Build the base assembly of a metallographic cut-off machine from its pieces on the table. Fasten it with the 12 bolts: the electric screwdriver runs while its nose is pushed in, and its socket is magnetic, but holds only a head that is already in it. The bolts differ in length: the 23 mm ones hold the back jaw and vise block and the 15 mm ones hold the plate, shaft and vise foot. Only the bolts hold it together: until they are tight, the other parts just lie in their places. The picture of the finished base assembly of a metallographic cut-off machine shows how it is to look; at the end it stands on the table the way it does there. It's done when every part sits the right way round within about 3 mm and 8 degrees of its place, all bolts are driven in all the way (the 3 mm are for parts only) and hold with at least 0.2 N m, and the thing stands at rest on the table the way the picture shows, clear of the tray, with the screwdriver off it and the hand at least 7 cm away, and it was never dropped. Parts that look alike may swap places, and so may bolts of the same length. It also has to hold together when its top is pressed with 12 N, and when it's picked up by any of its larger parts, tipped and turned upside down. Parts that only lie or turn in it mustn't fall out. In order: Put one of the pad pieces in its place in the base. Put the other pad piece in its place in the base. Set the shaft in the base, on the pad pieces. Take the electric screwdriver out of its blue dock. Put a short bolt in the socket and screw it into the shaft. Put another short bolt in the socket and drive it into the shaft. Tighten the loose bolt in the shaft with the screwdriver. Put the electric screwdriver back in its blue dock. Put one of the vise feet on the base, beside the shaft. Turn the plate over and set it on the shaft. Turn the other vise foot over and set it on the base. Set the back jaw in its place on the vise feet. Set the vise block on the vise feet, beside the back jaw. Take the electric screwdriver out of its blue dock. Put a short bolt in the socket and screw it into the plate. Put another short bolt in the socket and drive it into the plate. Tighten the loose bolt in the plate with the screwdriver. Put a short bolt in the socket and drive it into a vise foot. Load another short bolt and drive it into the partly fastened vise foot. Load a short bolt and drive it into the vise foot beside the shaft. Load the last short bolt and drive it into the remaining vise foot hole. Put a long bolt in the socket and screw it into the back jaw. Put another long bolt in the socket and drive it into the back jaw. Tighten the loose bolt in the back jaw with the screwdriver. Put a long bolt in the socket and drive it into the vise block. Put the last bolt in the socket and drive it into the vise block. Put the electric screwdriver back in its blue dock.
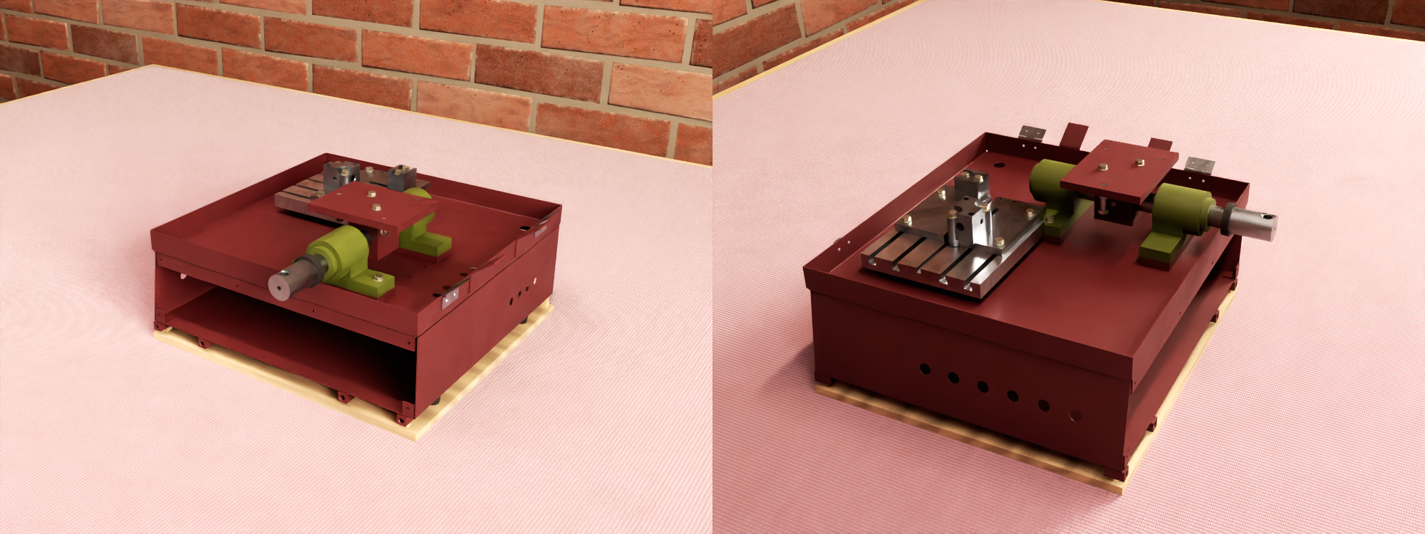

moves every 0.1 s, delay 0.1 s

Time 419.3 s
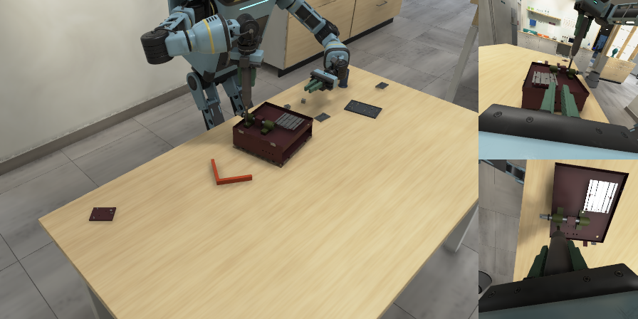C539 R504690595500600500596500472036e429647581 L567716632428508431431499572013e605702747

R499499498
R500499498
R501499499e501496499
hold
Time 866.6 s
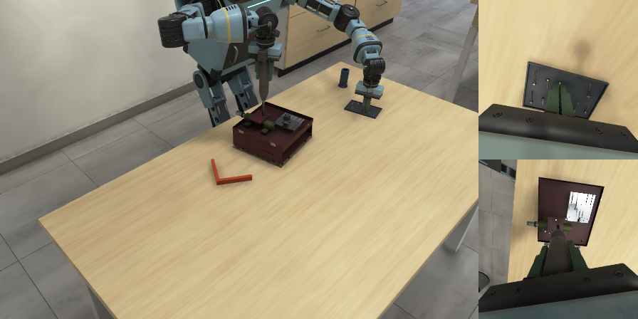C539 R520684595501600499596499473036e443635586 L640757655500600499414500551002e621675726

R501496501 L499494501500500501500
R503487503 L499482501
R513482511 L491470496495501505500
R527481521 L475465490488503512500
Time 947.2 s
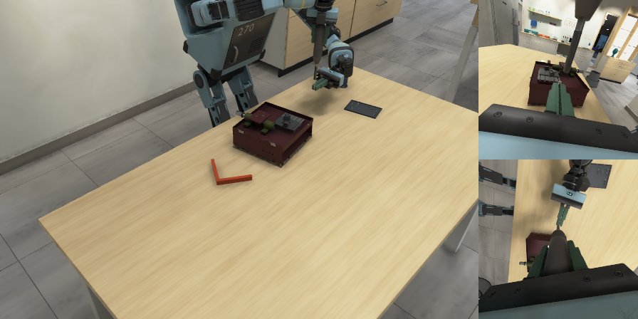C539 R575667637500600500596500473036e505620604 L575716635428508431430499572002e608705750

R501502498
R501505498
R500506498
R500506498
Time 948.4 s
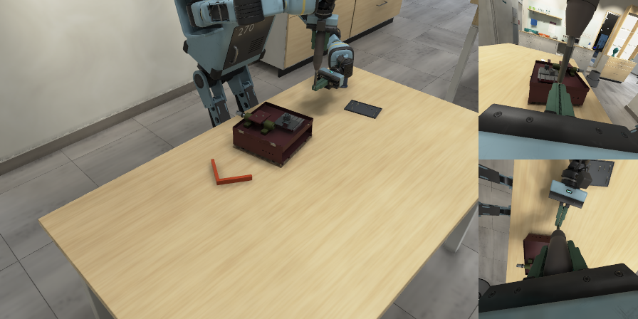C539 R575673636500600500596500473036e506623603 L575716635428509431430499572002e608705750

hold
hold
hold
R500500500
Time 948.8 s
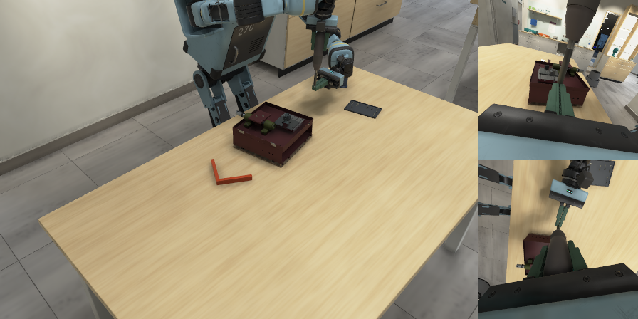C539 R575674636500600500596500473036e506623602 L575716635428509431431499572002e608705750

R500498500
R500498500
R500499499
hold
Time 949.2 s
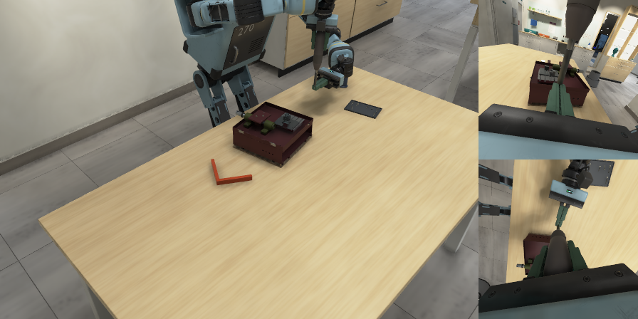C539 R575673636500600500596500473036e506623602 L575716635428509431430500572001e608705750

hold
hold
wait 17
R499499500
L500500501500500500514
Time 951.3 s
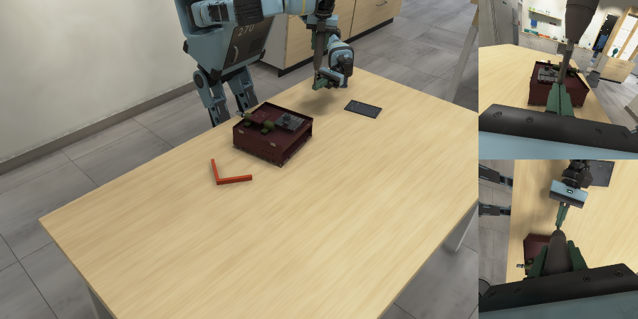C539 R575673635500600500596500473036e505623602 L575716635428508431430499572001e608705750

L500500500500500500512
hold
hold
hold
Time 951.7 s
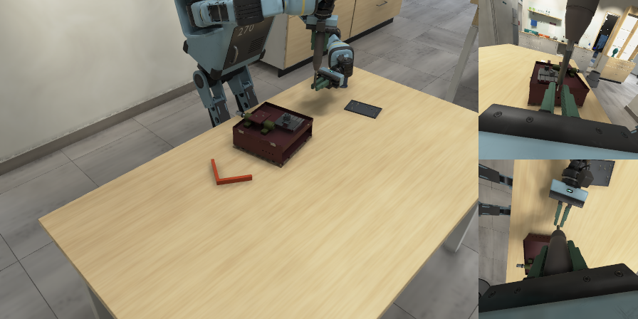C539 R575673635500600500596500473036e505623602 L575716635428508431430499572013e608705750

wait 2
R500496501
R500492501
R500488500
R499486499
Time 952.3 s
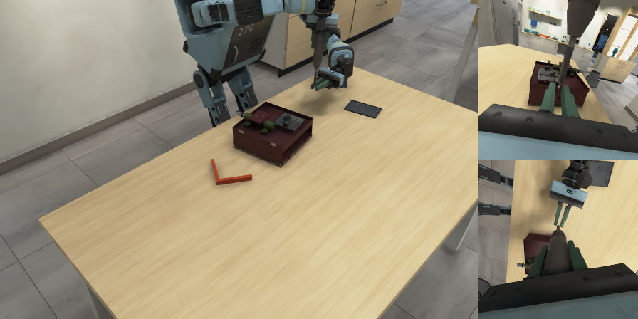C539 R575671636500600500596500473036e505623602 L575716635428508431430499572013e608705750

R500485500
R501485501
R500489502
hold
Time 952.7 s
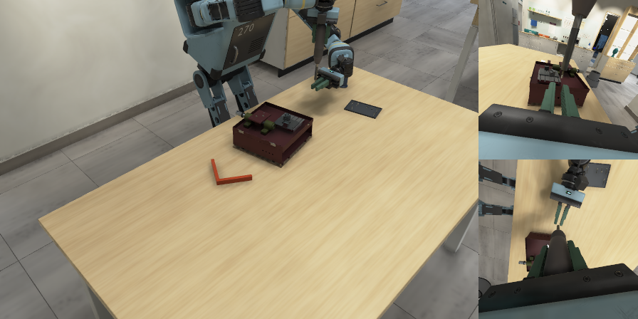C539 R575666636500600500596500473036e505620604 L575716635428508431430499572013e608705750

R500498500
hold
hold
hold
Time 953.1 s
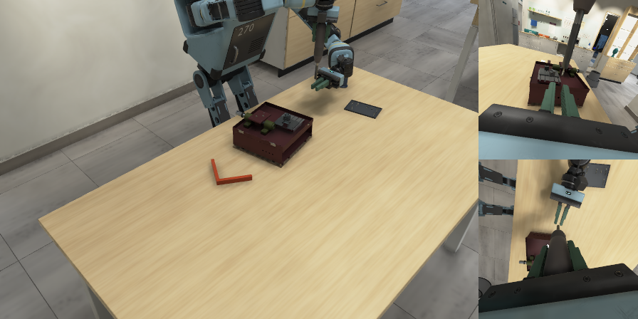C539 R575665636500600500596500473036e505620604 L575716635428508431430499572013e608705750

hold
hold
hold
hold
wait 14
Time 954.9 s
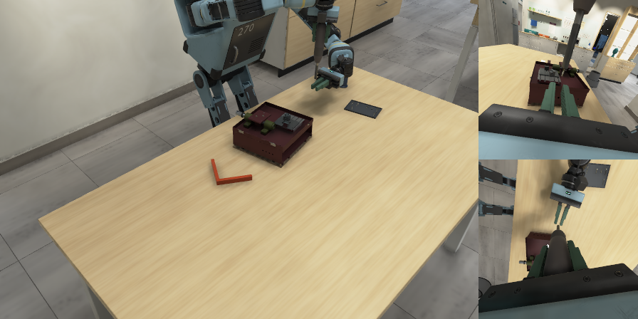C539 R575665636500600500596500473036e505620604 L575716635428508431430499572013e608705750

hold
hold
hold
hold
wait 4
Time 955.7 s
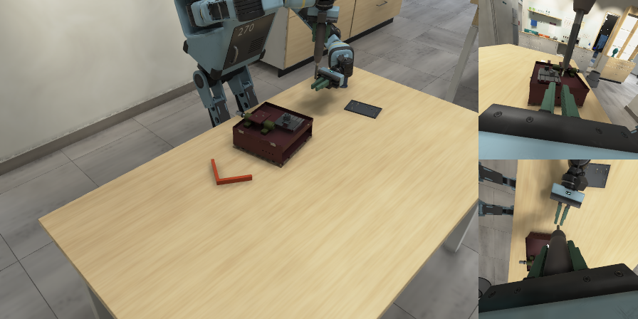C539 R575665636500600500596500473036e505620604 L575716635428508431430499572013e608705750

hold
hold
hold
hold
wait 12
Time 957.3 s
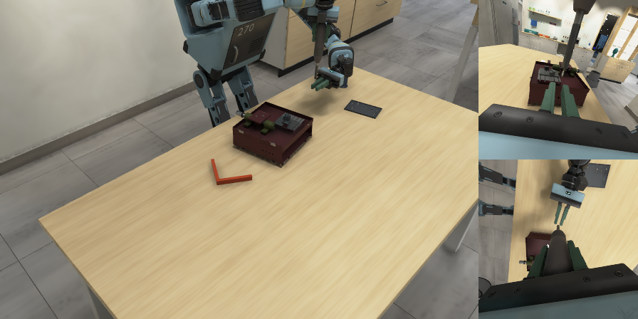C539 R575665636500600500596500473036e505620604 L575716635428508431430499572013e608705750

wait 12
R498499496 L503501503
R494501487 L511502508502500498500
R488503475 L522506512508500495500
R483505464 L534514514516499490500
R479507457e471506481 L543521515523498485500
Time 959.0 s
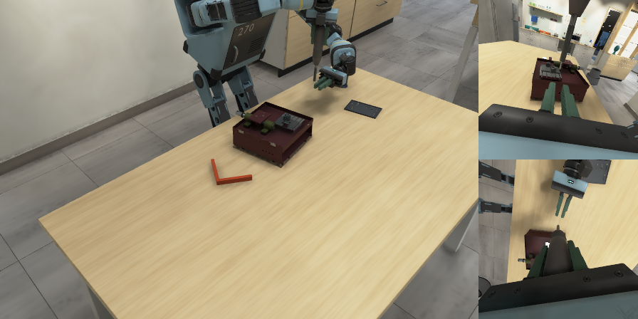C539 R573666630500600500596500473036e502621601 L580717638429514431430498572013e611702753

R477509454 L549524516526497483500
R477509454 L551524517526497483500
R478508456 L552524517526496482500
R480507459e474506489 L553523516526495481500
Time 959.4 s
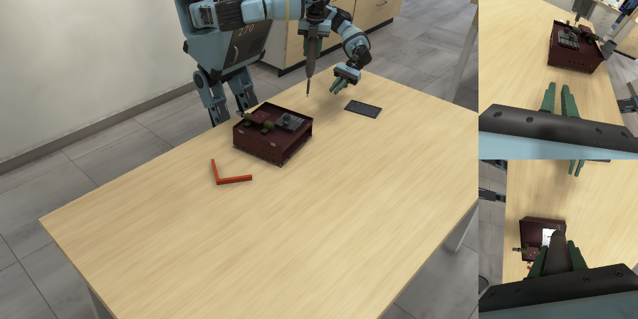C539 R563670611501600500596499473036e489625592 L600727645439553441426489567013e621687753

R483505466 L554522516525494481500e510472482
R487505475 L554521517524494481500
R492505485 L554517517524494480500
R496509493 L552520519524493480500
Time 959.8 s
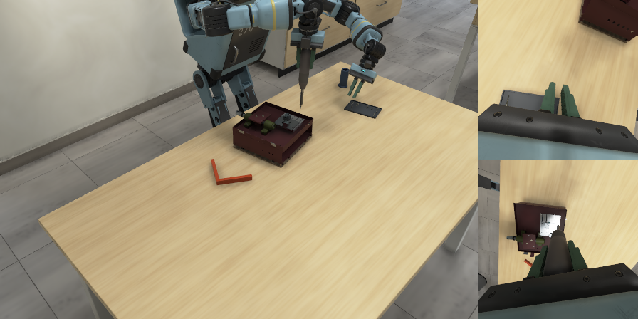C539 R556673595501600500596499473036e479627589 L623736652463585463418488556013e626675746

R498505497 L551517516522493480500
R499503500 L544515514519494482500
L532511511514496486500
R500500501 L519507508508498491500
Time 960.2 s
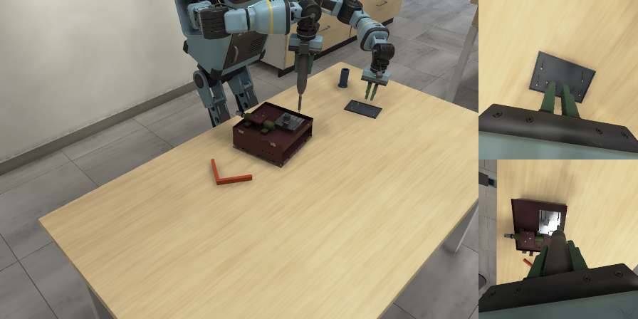C539 R555677593500600500596500473036e478629588 L645744660491599492410496544013e625670735

L508504504504499496500
hold
R500498500
hold
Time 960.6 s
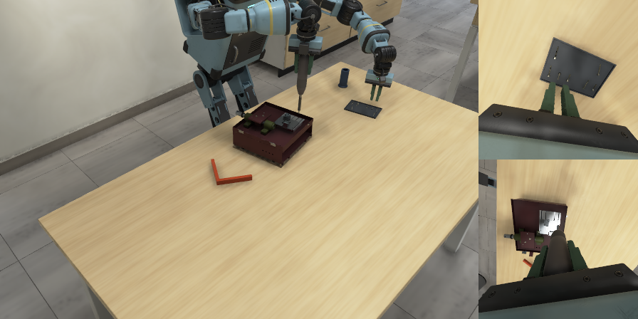C539 R555677593500600500596500473036e478629588 L650746662499600500409499542013e624670732

hold
hold
hold
hold
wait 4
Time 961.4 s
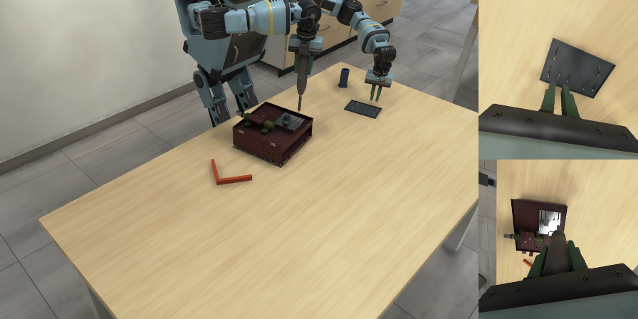C539 R555677593500600500596500473036e478629588 L650746662499600500409499542013e624670732

hold
hold
hold
hold
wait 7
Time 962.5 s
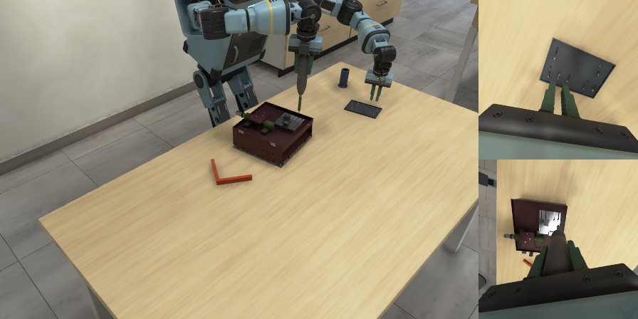C539 R555677593500600500596500473036e478629588 L650746662499600500409499542013e624670732

hold
hold
hold
hold
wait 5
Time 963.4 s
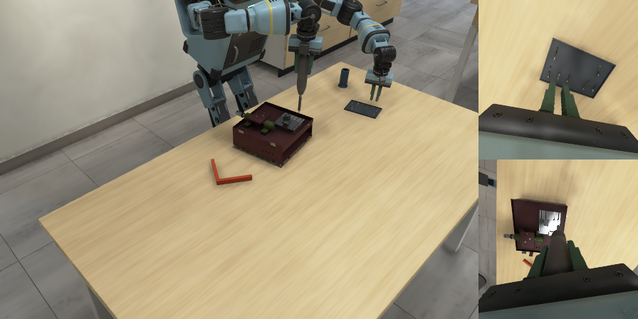C539 R555677593500600500596500473036e478629588 L650746662499600500409499542013e624670732

hold
hold
hold
hold
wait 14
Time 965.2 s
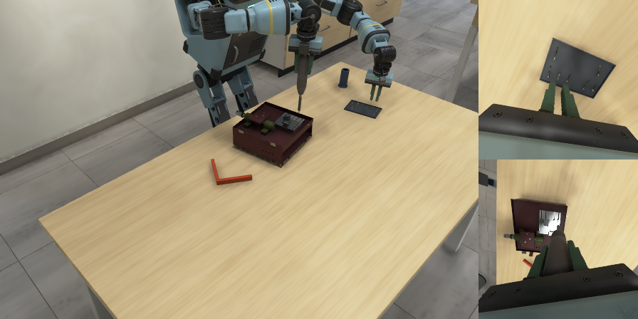C539 R555677593500600500596500473036e478629588 L650746662499600500409499542013e624670732

hold
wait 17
R500499500 L500502500500501500503
R500501500 L500512501500502500500
R499505500 L500521501500503500494
